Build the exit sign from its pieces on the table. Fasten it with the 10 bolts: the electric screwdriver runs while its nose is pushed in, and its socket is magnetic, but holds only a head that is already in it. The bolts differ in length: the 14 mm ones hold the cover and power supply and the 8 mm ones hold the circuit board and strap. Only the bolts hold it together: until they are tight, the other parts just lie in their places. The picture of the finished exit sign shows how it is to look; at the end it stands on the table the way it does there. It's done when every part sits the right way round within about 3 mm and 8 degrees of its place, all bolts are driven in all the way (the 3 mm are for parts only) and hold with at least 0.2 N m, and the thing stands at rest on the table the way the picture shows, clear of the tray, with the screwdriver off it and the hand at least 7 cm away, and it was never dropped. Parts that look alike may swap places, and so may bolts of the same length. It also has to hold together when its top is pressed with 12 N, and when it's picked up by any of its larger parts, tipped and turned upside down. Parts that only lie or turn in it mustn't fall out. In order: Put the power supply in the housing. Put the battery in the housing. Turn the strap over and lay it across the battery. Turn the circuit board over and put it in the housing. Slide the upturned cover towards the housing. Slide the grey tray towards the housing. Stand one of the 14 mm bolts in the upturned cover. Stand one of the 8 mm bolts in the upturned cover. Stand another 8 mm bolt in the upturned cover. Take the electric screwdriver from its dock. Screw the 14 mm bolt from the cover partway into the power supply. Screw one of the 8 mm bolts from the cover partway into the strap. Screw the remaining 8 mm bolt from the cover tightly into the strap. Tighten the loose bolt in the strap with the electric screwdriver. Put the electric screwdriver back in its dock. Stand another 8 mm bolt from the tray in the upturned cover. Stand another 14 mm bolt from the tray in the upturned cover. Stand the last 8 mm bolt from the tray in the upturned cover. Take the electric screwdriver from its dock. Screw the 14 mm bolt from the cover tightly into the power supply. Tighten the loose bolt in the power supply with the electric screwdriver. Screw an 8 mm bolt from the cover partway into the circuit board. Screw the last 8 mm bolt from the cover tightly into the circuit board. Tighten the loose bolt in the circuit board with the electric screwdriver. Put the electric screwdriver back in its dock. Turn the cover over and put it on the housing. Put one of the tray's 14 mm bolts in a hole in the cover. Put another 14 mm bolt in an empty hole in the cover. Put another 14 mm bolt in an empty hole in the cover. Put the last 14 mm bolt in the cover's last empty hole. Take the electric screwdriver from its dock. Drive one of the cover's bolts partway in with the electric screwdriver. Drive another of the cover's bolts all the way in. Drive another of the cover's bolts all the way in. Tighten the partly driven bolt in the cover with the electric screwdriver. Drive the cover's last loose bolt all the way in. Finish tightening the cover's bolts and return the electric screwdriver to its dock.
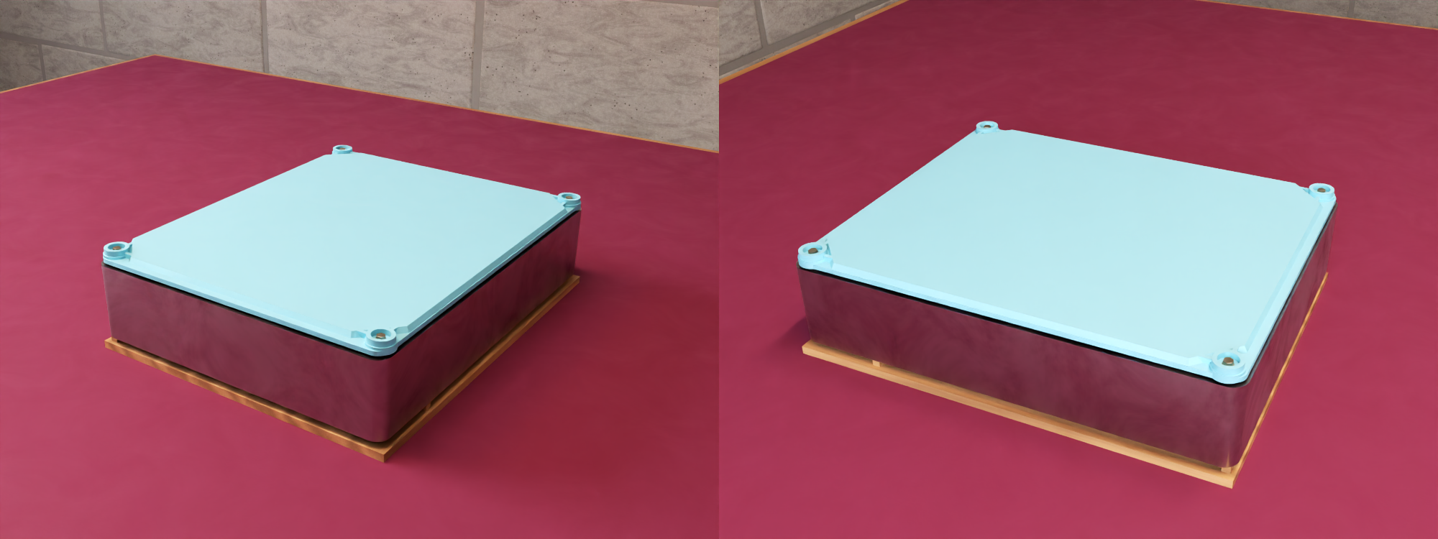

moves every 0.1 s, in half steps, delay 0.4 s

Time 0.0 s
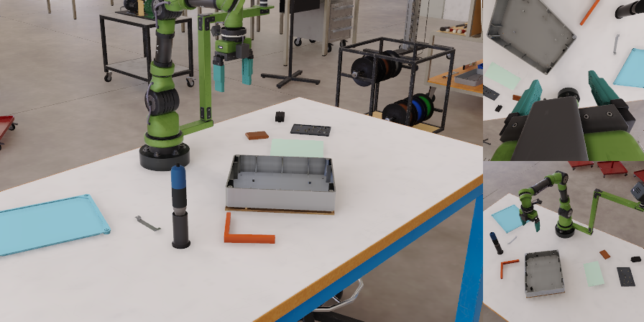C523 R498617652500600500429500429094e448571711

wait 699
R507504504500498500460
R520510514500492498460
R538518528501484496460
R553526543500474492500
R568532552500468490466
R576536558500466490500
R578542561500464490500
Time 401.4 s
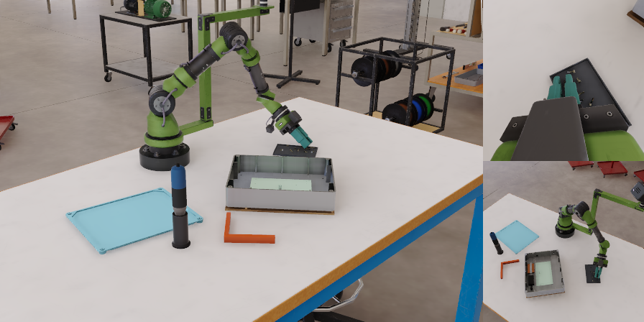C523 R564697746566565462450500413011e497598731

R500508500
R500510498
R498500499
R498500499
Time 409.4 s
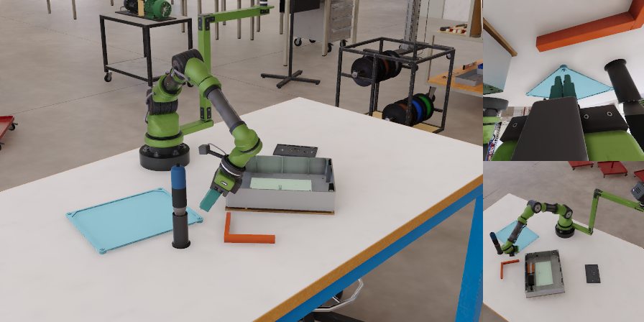C523 R479694615448585508490503401006e467605662

hold
hold
hold
hold
hold
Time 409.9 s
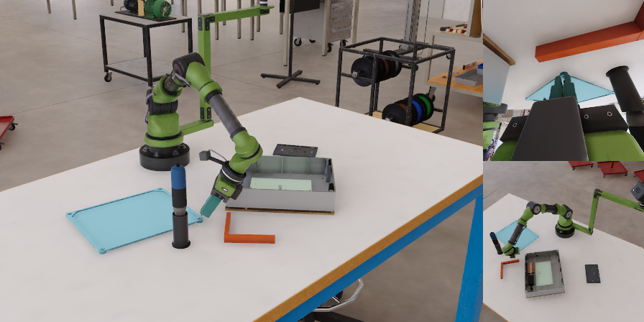C523 R479696614448585507490502401006e467606662

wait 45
R496502499
R489506498
R488510501
R492510502
R499506502
hold
hold
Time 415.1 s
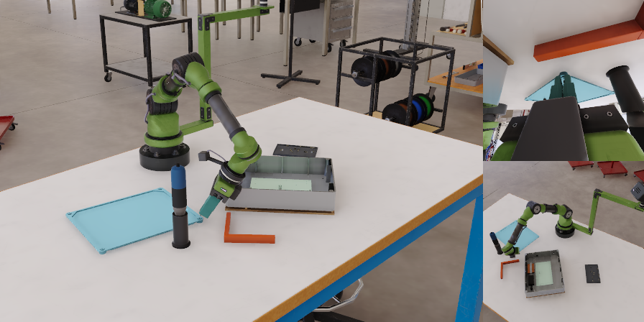C523 R477696614448585507490502401006e466606661

hold
hold
hold
hold
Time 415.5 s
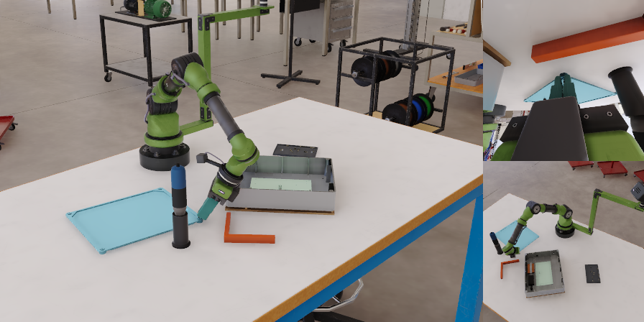C523 R477698615448585507490502401006e466606661

R500502500
R500504500
R500506500
R500506500
R500500500
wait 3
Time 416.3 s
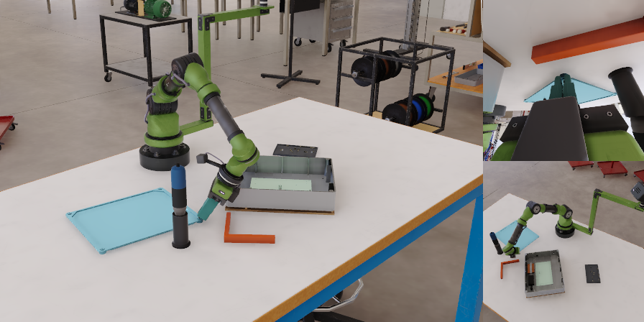C523 R477698615448585507490502401006e466606661

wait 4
R502500500
hold
hold
R498500500
hold
R500502498
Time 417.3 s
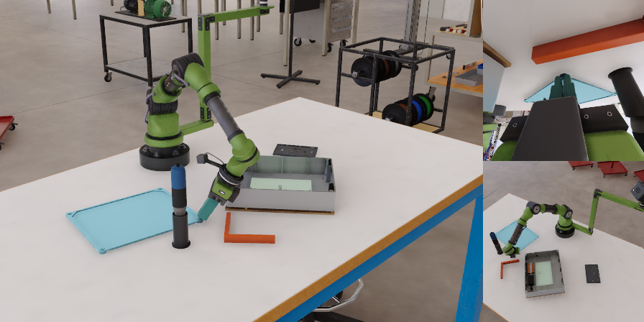C523 R477698615448585507490502401006e466606661

R502502500
R502504501
hold
R498500499
hold
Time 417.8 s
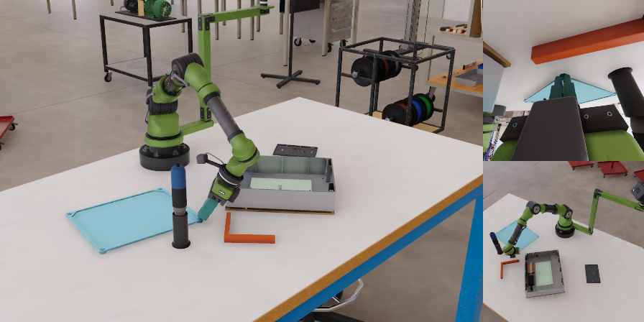C523 R477698615448585507490502401006e466606661

R501500498
hold
hold
hold
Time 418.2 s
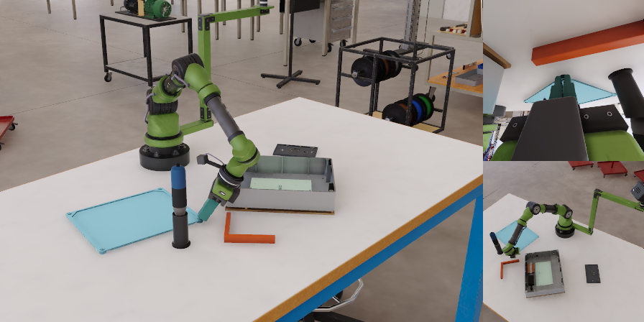C523 R477698614448585507490502401006e466606661

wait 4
R500502500
R500504500
R498506500
R498506500
R498506500
R500500500
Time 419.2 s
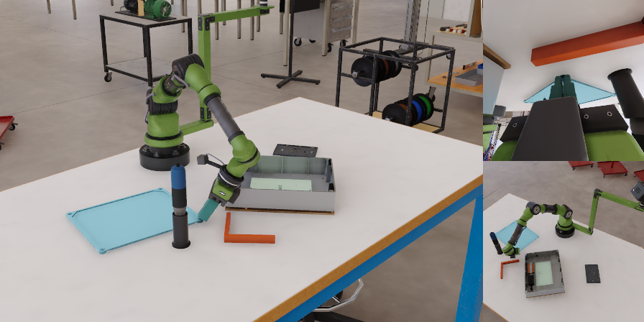C523 R477699614448585507490502401006e467607661

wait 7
R499500502
hold
hold
hold
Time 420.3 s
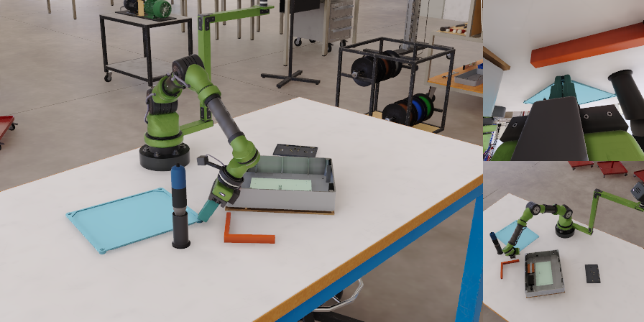C523 R477699614448585507490502401006e467607661

R502500500
hold
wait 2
R498502500
R500502500
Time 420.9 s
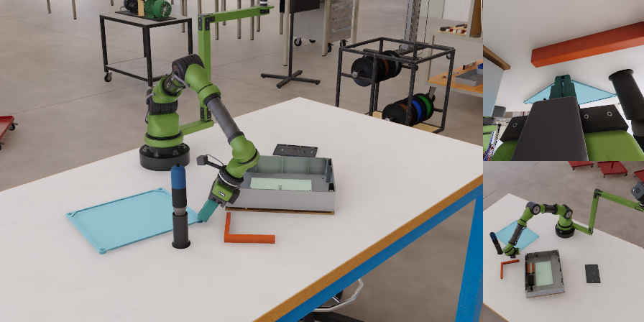C523 R477699615448585507490502401006e467607661

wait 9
R498502500
R498504500
R500506502
hold
R500500500
hold
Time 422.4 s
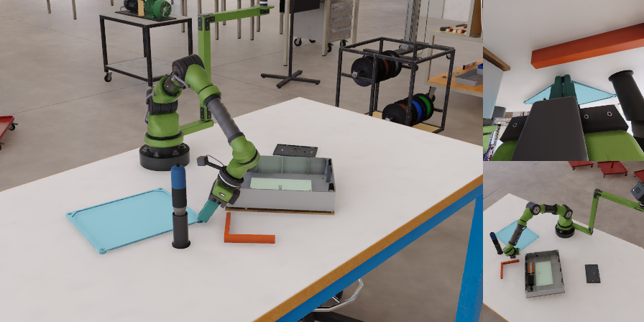C523 R477700615448585507490502401006e467607661

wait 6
R498500500
R498498500
R500498500
hold
hold
hold
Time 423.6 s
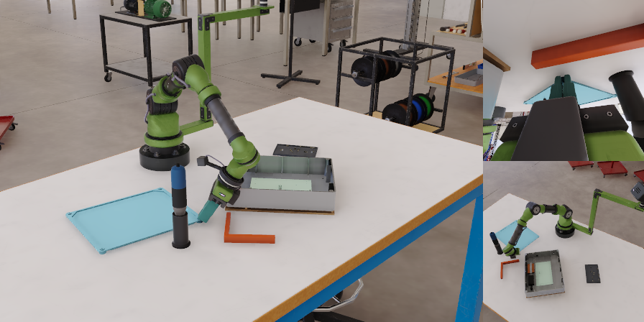C523 R477699615448585507490502401006e467607661

hold
hold
R500500500500500500507
hold
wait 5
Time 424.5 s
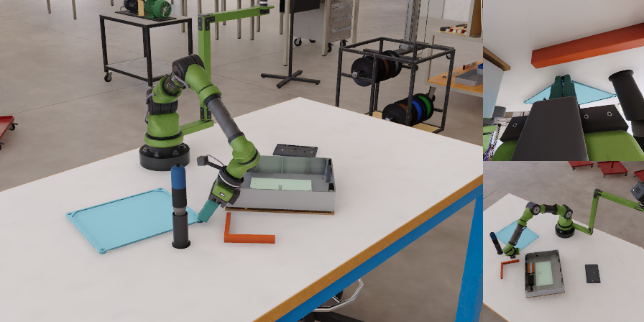C523 R477699615448585507490502401013e467607661

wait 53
R500488500
R500474498500500500503
R501454498
R501436498
R511422504498498499500
R526416512493498496495
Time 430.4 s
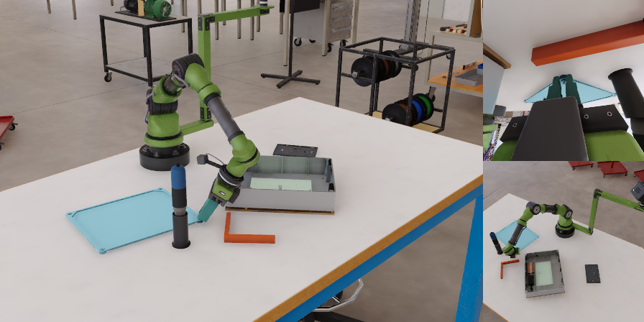C523 R477697614448585508490503401013e467606661

R551440531487498491500
R575474548482498486500
R589496555478498485505
R593500554475496483500
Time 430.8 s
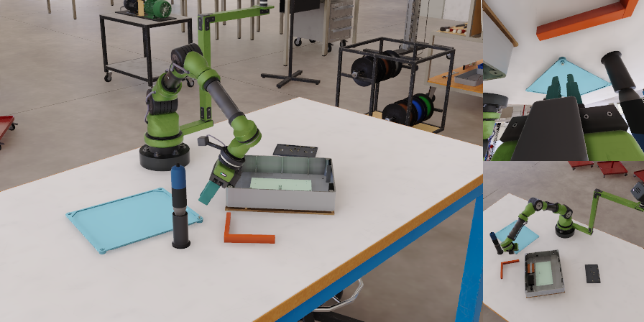C523 R480681615450586505491500400016e466598668

R593502554477496481500e512480532
R593504552477496481500
R590502557479496480500
R585498564480498478500
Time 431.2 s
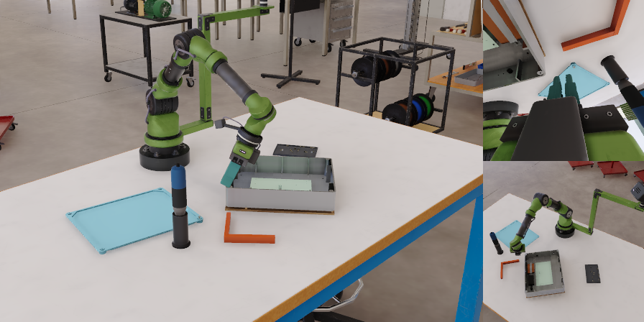C523 R498678626460591489492485401011e468590677

R582500569484498477500
R579500574486498477500
R575502581490498474500
R569502584492496473500
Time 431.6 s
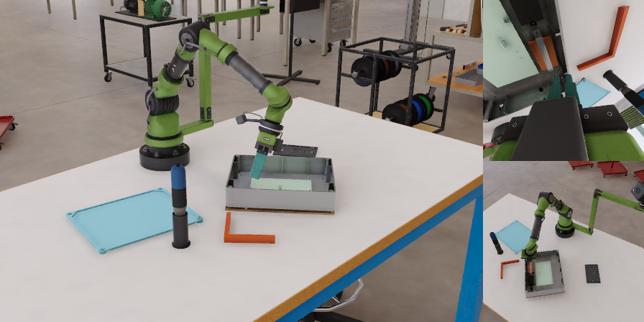C523 R518678639474593474491470405011e471587685

R564500588493496473500
R562496588495496470500e501488529
R559496591497498472500
R557498593497498472500
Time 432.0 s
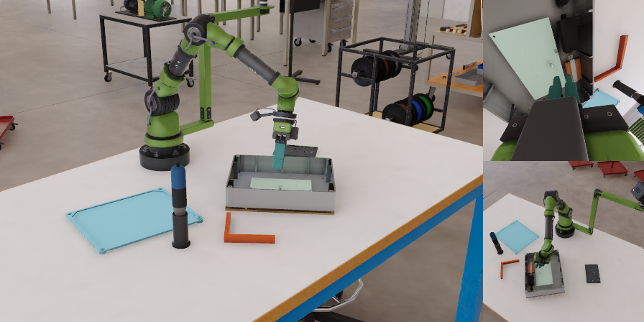C523 R534678656492593465487464408011e474584692

R554502596499496471500
R548502598504496472500
R539502602508496471500
R530502608510496473500
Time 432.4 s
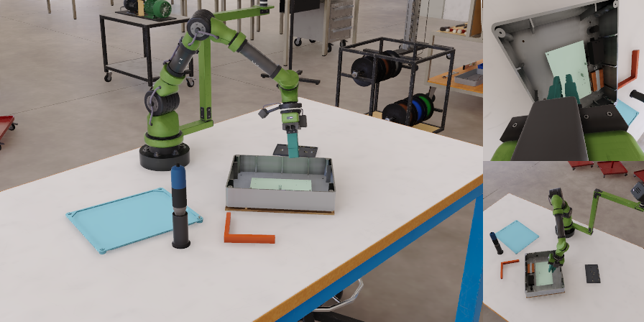C523 R547677676513592462481464408011e475582699

R522500610512496474500
R519496606514496474500
R517492605516496473500
R515490607516496473500
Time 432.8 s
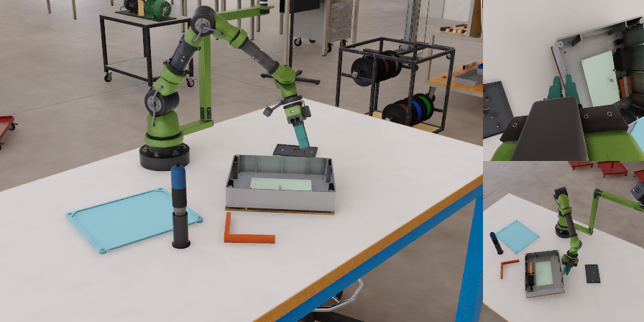C523 R556678698533588467478473406011e475581707

R516494609516494473500e503498528
R515504607515494476500
R511530580512496481500
R505558546507498488500
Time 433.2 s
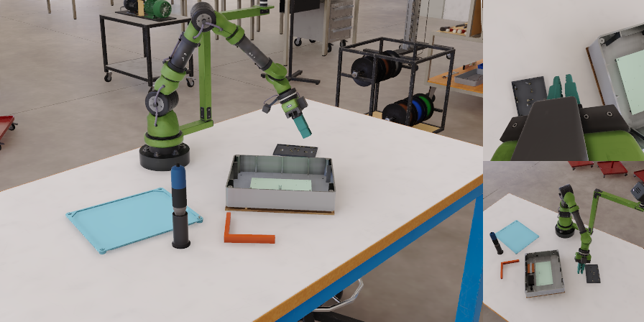C523 R560676722551583477477488403011e474579714

R502562518505500495500
R501546504
R500524500
hold
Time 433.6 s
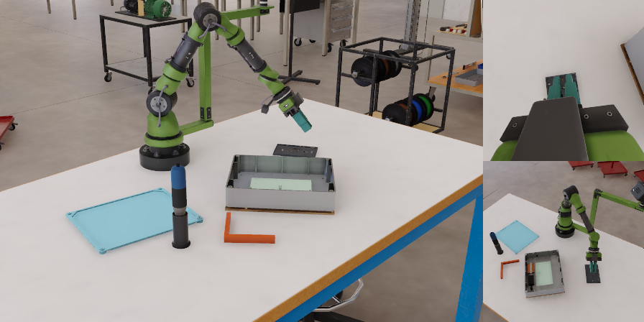C523 R562683739562577486480498402011e480582720

hold
hold
hold
hold
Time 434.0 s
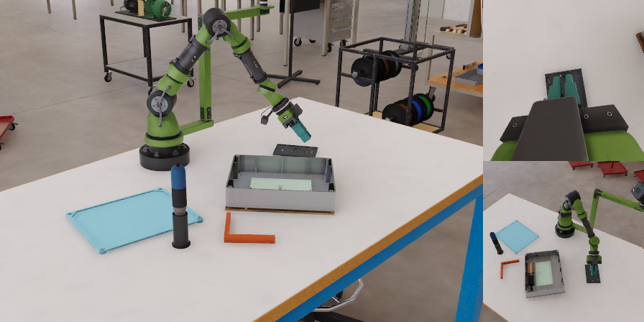C523 R562689740563576487479500402011e484585720

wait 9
R500508498
R500516498
R498524499
R496530499
R498528500
R500522502
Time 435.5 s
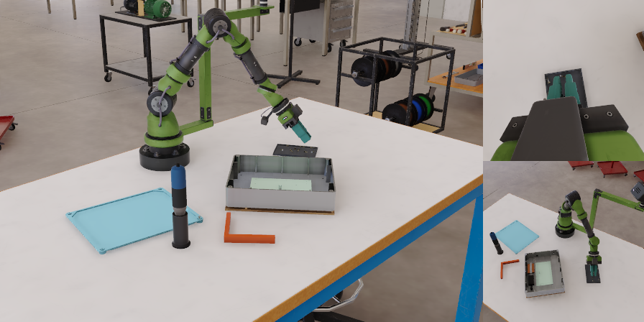C523 R562691740563577486479500402011e486586720

R502512501
hold
hold
R500500500
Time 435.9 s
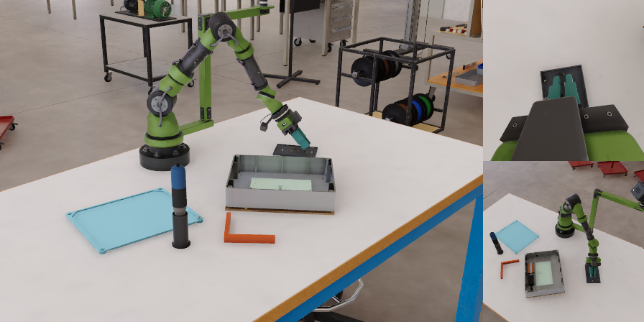C523 R562696740563577486479500402011e489589720

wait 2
R500502500
R500506500
R502508500
R502508500
R502510500
R500510500
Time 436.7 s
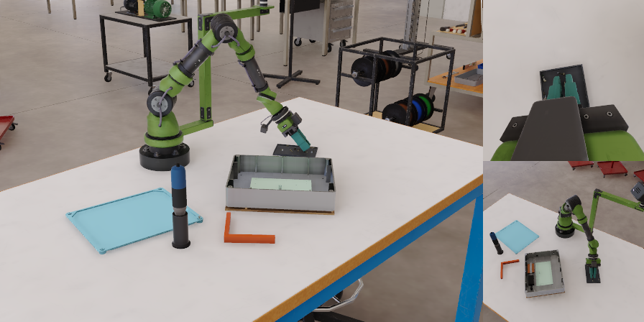C523 R562697740563577487479500402011e490590720

R500508500
R500500500
hold
hold
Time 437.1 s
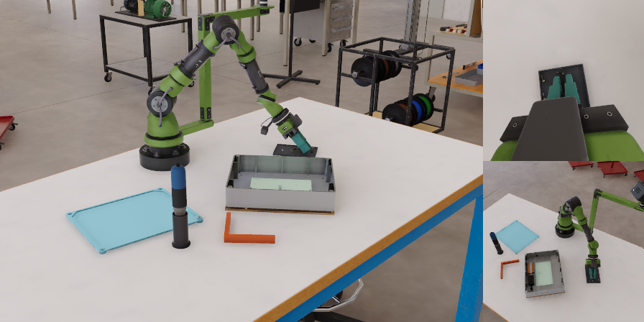C523 R562699740563576487479500402011e492591720

hold
hold
hold
hold
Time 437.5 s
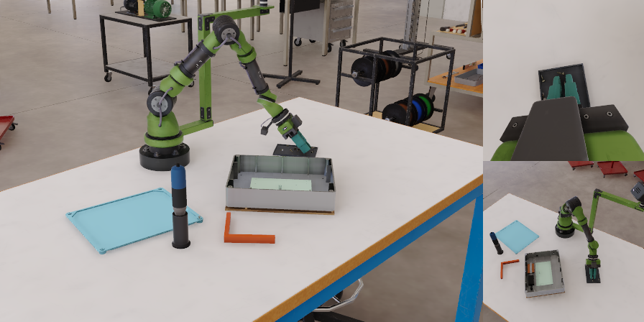C523 R562699740563577487479500402011e492591720

R500500500500500500497
R500500500500500500507
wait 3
R500500500500500500497
hold
hold
R500500500500500500507
R500500500500500500507
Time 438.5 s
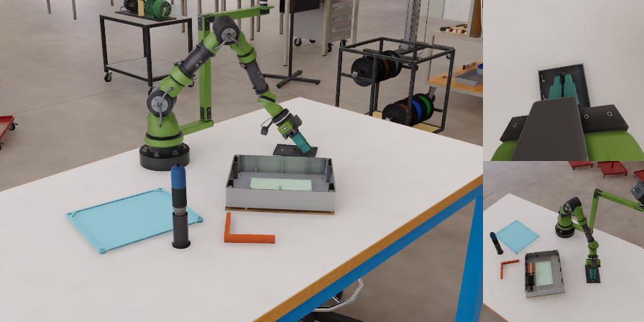C523 R562699740563577487479500402008e492591720

hold
hold
hold
hold
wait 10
